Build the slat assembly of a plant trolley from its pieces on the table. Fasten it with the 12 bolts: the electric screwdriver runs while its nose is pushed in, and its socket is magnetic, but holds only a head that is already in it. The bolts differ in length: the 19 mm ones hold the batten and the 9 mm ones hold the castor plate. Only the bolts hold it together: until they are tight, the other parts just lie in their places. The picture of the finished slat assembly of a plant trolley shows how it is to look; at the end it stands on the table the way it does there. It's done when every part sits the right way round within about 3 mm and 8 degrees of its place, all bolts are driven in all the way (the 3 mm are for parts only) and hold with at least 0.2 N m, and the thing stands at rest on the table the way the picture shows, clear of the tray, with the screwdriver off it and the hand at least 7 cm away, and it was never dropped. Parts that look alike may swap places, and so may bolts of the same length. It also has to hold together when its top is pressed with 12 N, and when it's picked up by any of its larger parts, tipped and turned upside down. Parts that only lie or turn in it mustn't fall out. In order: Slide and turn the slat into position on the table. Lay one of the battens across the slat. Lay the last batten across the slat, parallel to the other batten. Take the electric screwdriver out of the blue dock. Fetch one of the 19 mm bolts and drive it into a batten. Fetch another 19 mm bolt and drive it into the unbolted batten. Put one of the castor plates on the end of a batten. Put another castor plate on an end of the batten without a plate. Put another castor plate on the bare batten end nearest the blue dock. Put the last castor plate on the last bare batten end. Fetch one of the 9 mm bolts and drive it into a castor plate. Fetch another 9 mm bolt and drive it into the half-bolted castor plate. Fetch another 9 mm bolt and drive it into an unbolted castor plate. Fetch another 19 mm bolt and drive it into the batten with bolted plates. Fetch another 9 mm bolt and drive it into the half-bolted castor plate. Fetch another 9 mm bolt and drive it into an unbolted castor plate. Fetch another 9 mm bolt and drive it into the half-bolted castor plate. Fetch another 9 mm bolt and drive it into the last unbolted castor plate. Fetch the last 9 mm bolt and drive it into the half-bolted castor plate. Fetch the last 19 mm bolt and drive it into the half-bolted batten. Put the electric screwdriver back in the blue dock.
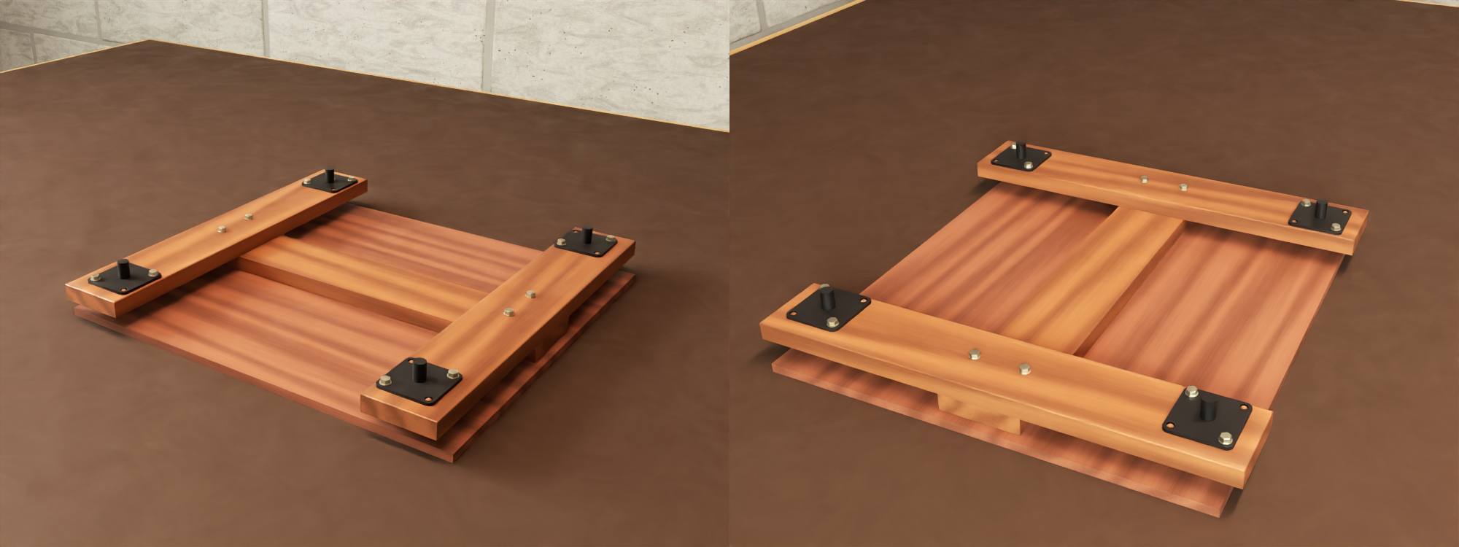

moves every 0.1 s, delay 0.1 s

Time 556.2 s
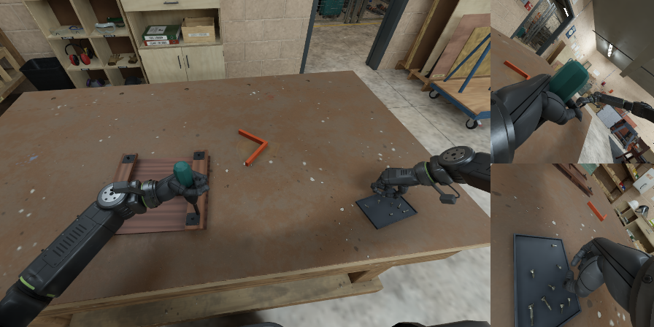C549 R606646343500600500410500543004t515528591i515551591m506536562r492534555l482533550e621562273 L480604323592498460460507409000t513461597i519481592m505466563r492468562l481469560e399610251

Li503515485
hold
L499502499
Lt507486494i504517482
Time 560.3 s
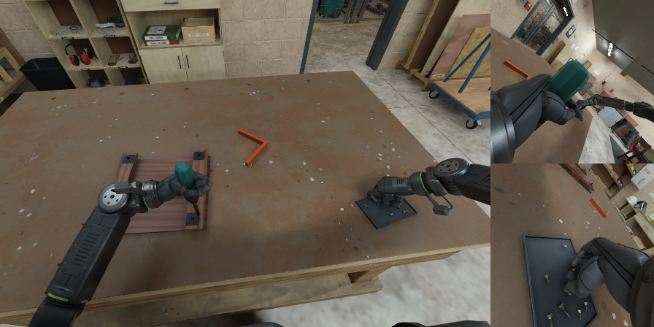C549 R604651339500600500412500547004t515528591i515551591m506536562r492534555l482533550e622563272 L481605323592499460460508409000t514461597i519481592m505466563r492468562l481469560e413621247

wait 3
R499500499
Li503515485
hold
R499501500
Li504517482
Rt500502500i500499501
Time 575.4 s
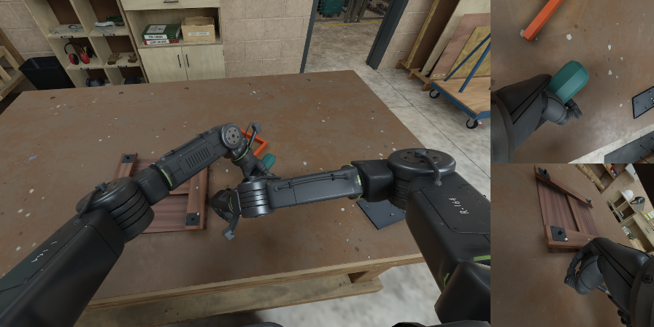C549 R486641323501600499424501565000t515534590i516545591m506537556r492535550l482534545e577581308 L523634347578532446505411455000t513461597i519481591m505466563r492468562l481469560e445588299

R502497503m500500498
R502498503500501499500r500501498l500500498
R502498502502501498500m500501498
R502499502505500495500i502490493l500500499
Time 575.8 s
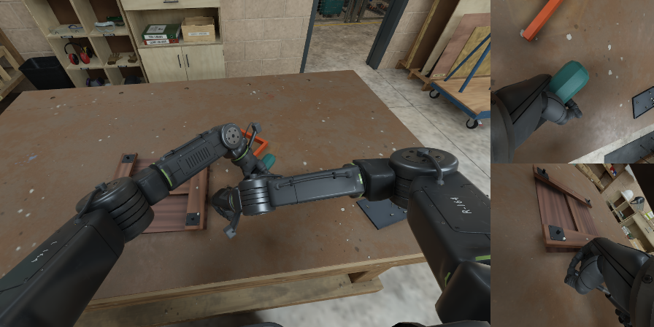C549 R486641324501600499424501565000t515535590i516545591m506537554r492536548l482535544e578580309 L523634347578532446505411455000t513461597i519481592m505466563r492468562l481469560e445588299

R502499502509500493500r500501499
R501498502510500492500m500500499
R502498503508500493500 L498499498i503515485
R502497503506500495500
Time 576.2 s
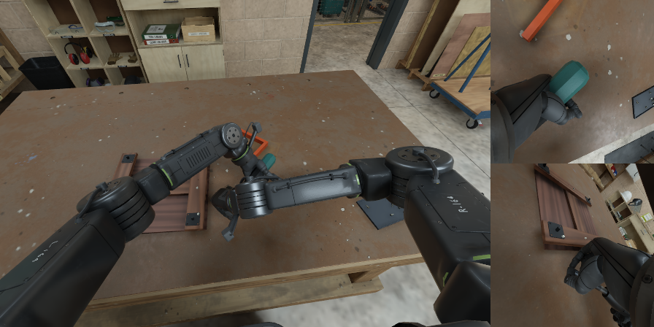C549 R487641325507600506424501565000t516535590i516545591m506538553r492536547l482535543e576580309 L524634347577532445505411455000t513461597i519481591m506466563r492468562l481469560e445588299

R503497504t499508495i501493496
R503497504t499505497i501496498m500500501r500499501 Li504517482
R504498504t498503498i500498499m500499503r500499502l500500502
R504498503m500499504r500499503l500499502
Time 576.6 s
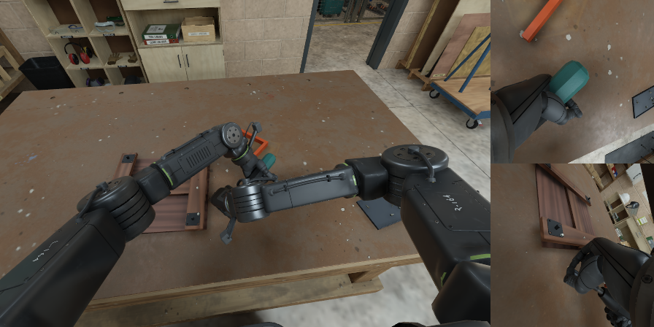C549 R488640326511599511424501565000t516535590i516544591m506538553r492536547l482535543e575579310 L524634347577532445505411455000t513461597i518480593m506466563r492468562l481469560e446587299

R503498503r500499503l501499503
Rm500500502
Rt498503497m500500502
Li503516483
hold
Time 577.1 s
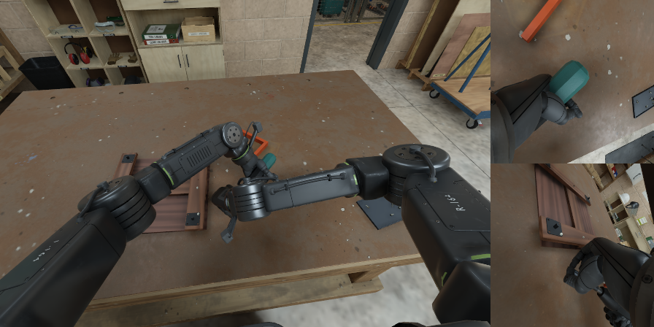C549 R488640326511599511424501565000t516535590i516544591m506537557r492535551l482534546e575579310 L524634347577532445505411455000t514461597i519481592m506466563r492468562l481469560e446587299

hold
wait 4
R502499502501501499500 Li503516484
R503499502504501496500
R503500502508500493500
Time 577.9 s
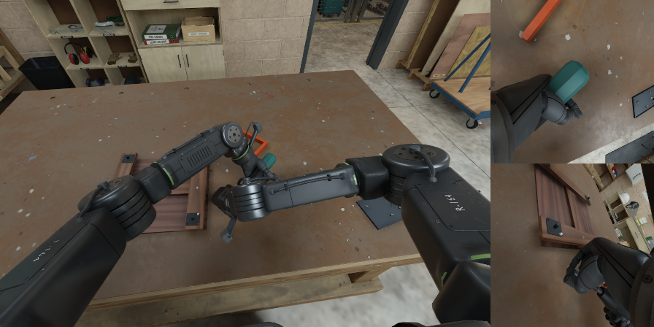C549 R488640326511599511424501565000t516535590i516544590m506537558r492535551l483534546e575579310 L524634347577532445505411455000t514461597i518480593m506466563r492468562l481469560e446587299

R502501502511500491500e487498504 Li504517481
R502501502510500491500
R502500502504500496500 Li504517482
R502499502497501502500 Li503515484
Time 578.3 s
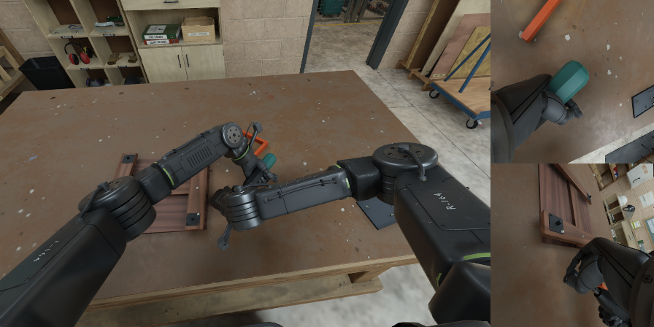C549 R488641327519596520424502565000t517535590i516544590m506537558r492535551l483534546e571580311 L524634347577532445504411455000t514461597i519481592m506466563r492468562l481469560e446587299

R503498502492501507500
R503497503491501509500 Li503516483
R503497502493500507500
hold
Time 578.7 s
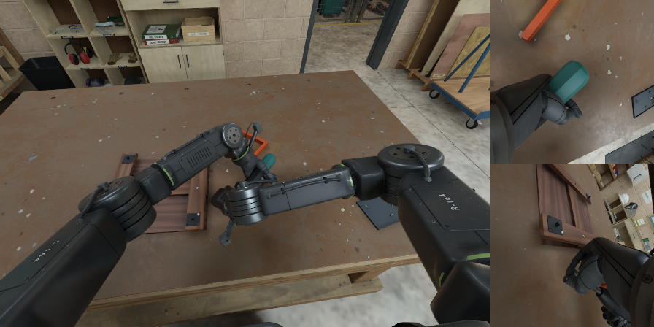C549 R488641326513598513424502565000t517535590i516544590m506537558r492535551l483534546e573579310 L524634347577532445504411455000t514461597i519481592m506466563r492468562l481469560e446587299

R502498502
hold
R502499502500501500500
hold
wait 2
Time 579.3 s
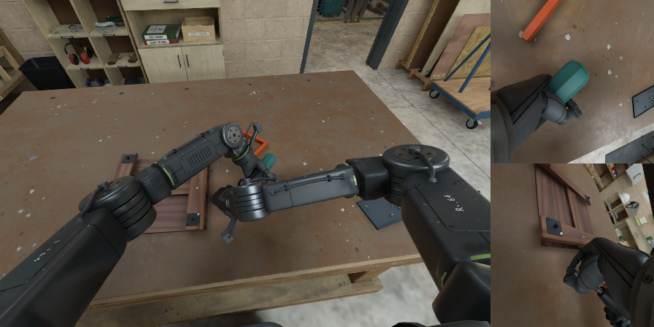C549 R488640326511599511424501565000t517535590i516544590m506537558r492535551l483534546e575579310 L524634347577532445505411455000t514461597i519481592m506466563r492468562l481469560e446587299

Rt497504498 Li503515484
Lt506485493
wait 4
Li503515485
hold
hold
Lt507486494i504517482
hold
hold
R501499501
R500500499
R498500497 Li503516483
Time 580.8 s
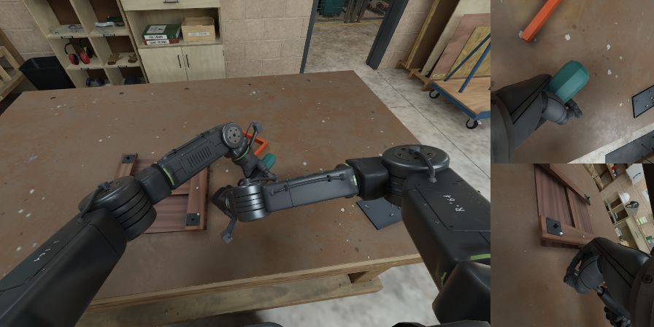C549 R488640326511599511424501565000t517535590i516545590m506537558r492535551l483534546e575580310 L524634347577532445504411455000t514461597i519480592m506466563r492468562l481469560e446587299

R497501496
R496501496
R496501495
R496501495
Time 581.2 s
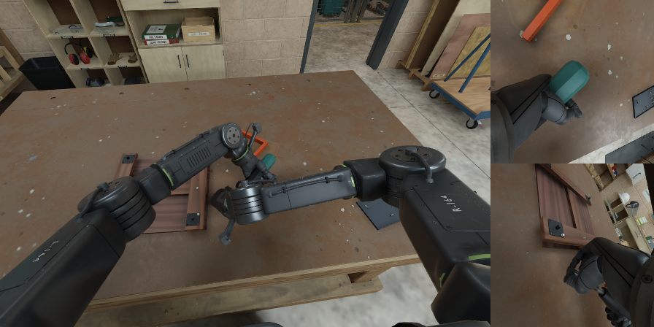C549 R487641325511599511424501566000t516535590i516545591m506537558r492535551l483534546e574580310 L523634347577532445505411455000t514461597i519481592m506466563r492468562l481469560e446588299

R496501496
hold
R500500499i501497499
R502499501
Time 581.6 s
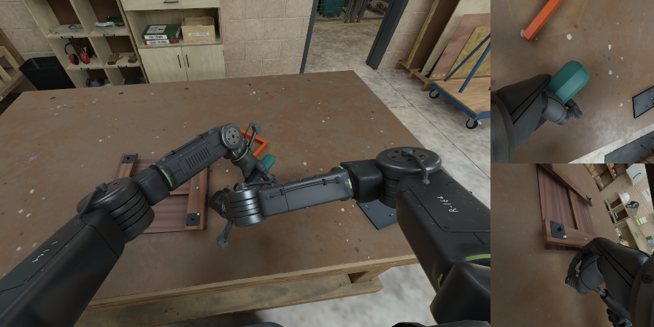C549 R486641325511599511425501566000t514535590i516545591m506537558r492535551l483534546e573581310 L523634347578532446505411455000t513461597i519481592m506466563r492468562l481469560e445588299

R503499502 Li503515484
R503498503
R503498503
R504498503t500504497
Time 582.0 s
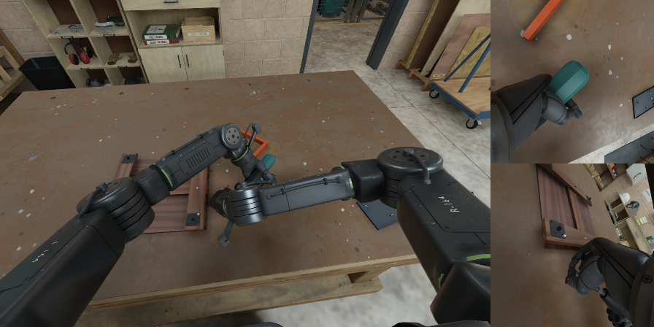C549 R487641325511599511424501565000t514535590i516545591m506537558r492535551l483534546e574581310 L523634347578532445505411455000t514461597i519481592m506466563r492468562l481469560e445588299

R505498504t500505497i500496498
R505498504t500506496i500495497m500500499
R505498505i501494497r500500499l500500499
R504498504t500507496m500500498 Li503515485
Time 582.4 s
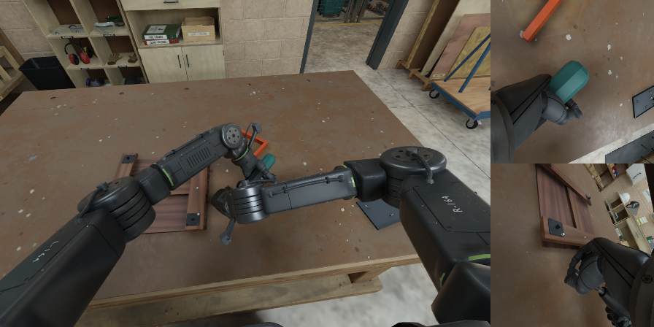C549 R488641326511599511424501565000t515535590i516545591m506537558r492535551l483534546e575580310 L524634347577532445504411455000t514461597i519481591m506466563r492468562l481469560e446588299

R504500503t499507496i501493497
R503500503t498508495i500493496r499500499
Rt498509494i500492495m500501499l500501499 Li504517482
R502499502t499510494m500501499r500501499 L498500498
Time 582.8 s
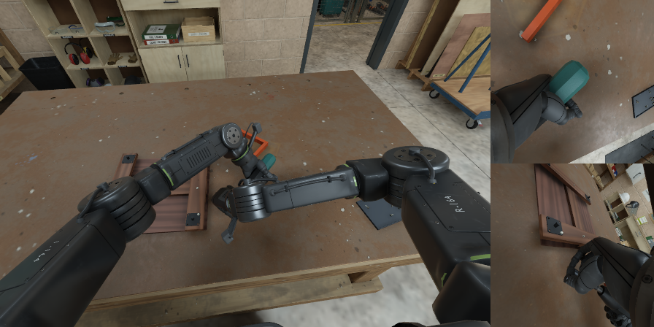C549 R488641327511599511424501565000t516535590i516544591m506537556r492535550l482534545e575580309 L524634347577532445504411455000t513461597i518480593m506466563r492468562l481469560e446588299

Ri502492495m500501498r500501498
Rt499511493i500491495l500500499
Rt499511492 Li503516483
Ri502490494
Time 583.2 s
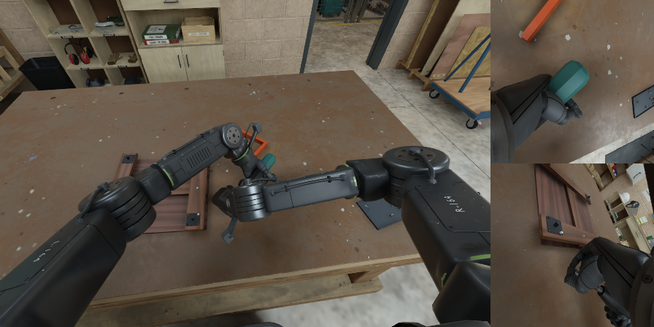C549 R488641327511599510424501565000t516535590i516545591m506538554r492536548l482535544e575580309 L524634347577532445504411454000t514461597i519481592m506466563r492468562l481469560e446588299

Rm500500499
Rt499512492r500501499l500501499
hold
hold
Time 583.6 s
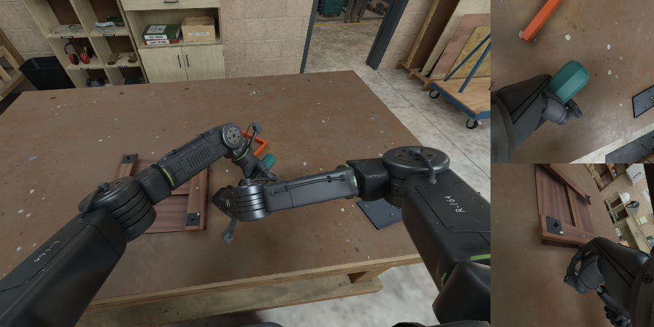C549 R488641327511599511424501565000t516535590i516545591m506538553r492536548l482535544e575580309 L524634347577532445504411454000t514461597i519481592m506466563r492468562l481469560e446588299

hold
Li503515484
hold
hold
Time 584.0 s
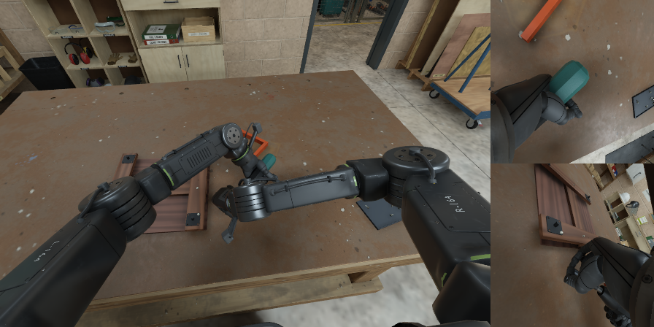C549 R488641327511599510424501565000t516535590i516545591m506538553r492536547l482535543e575580309 L524634347577532445504411454000t514461597i519481592m506466563r492468562l481469560e446588299

hold
hold
hold
Lt506485493i503515485
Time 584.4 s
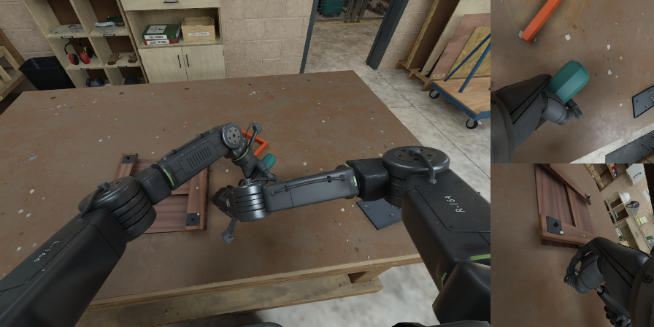C549 R488641327511599510424501565000t516535590i516545591m506538553r492536547l482535543e575580309 L524634347577532445504411454000t514461597i519481592m506466563r492468562l481469560e446588299

hold
Rt501511493i502489493
Li504517482
hold
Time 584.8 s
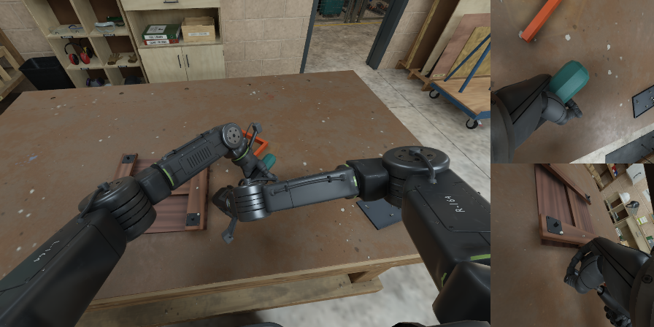C549 R488641327511599510424501565000t516535590i516545591m506538553r492536547l482535543e575580309 L524634347577532445504411454000t513460597i518480593m506466563r492468562l481469560e446588299

Rt501511493 Lt507486494
hold
R500499500e499497502
R498500498500500500500t501509495i502491495 Li503516483
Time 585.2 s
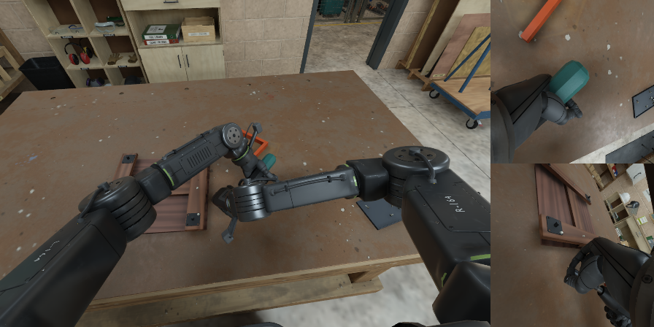C549 R488641327511599510424501565000t516535590i516545592m506538553r492536547l482535543e575580309 L524634347577532445504411454000t513461597i519481592m506466563r492468562l481469560e446588299

R497500496496500504500t500504498i501496498
R497499495491501508500t500499500i500500499
R497499495490501509500i500501500
R496498495491501508500t500498500i500502500 L499498498
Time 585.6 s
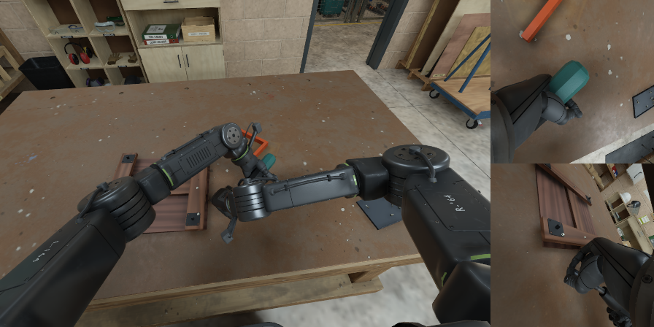C549 R487641326508599507424501565000t516535591i516545592m506538553r492536547l482535543e576580309 L523634347577532445504411455000t513461597i519481592m506466563r492468562l481469560e446588299

R497491496t500497500i500503500
R499483497497501503500t500494500i499506500m500500501r500500501l500500501
R512481500499506501500t499494499m500499504r500498503l500498502 Li503515484
R527484503500512500500t499496500m500498506r500497504l501497503 L499498499
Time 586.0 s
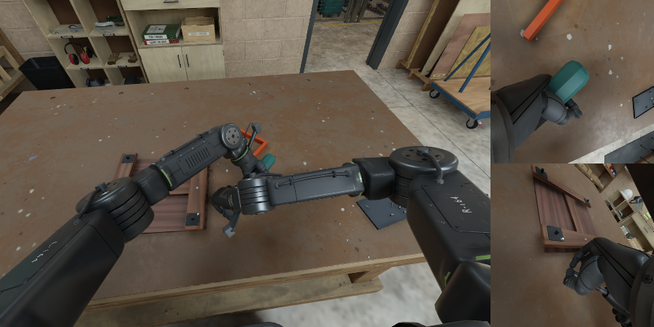C549 R486639324501600499425501566000t516531591i516548592m506538553r492536547l482535543e578579309 L523634347578532446505411455000t513461597i519481592m506466563r492468562l481469560e445588299

R542490506500518500500m500499506r500499504l500499503e532493487 L495493498502500499500
R551495507500522500500m499500505r500500503l500500502 L490486498505500496500
R555499507500524500500r500500503l500500502 L481476496509500492500
R557501505500525499500 L473467495513500489500
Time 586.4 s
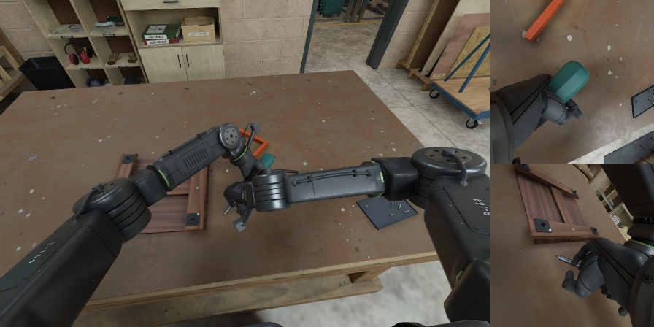C549 R497635326500600499436501577004t515527591i515552592m506536560r492535552l482533546e586577305 L522633347578531446504412453000t513461597i519481592m506466563r492468562l481469560e443588298

R557501505500525499500m500500501r500499503l501499503 L466460493516501486500i503515485
R558500504501525499500m500500501e536493475 L462458492518501484500
R559500505501525499500 L459458490518501483500e445506476
R559499506501525499500 L457460490519501483500i504517482
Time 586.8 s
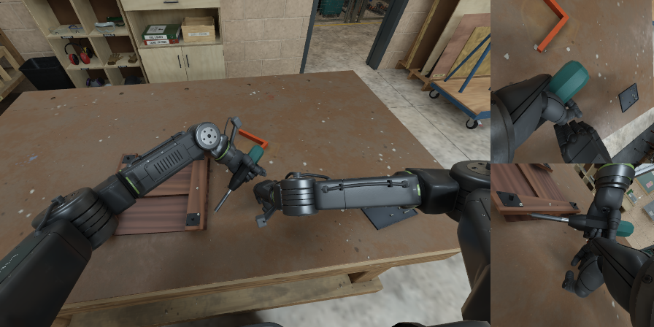C549 R515636328500600499459501591004t515527591i515552592m505536561r492534555l482532549e599577297 L514623346582528451492420440000t513461597i518480593m506466563r492468562l481469560e426591294

R559499507500525499500 L455462488519501483500
R558498506500524499500 L454465486519501483500
R558499506500525499500 L453468485518501483500
R558499507500525500500 L451471484519501483500
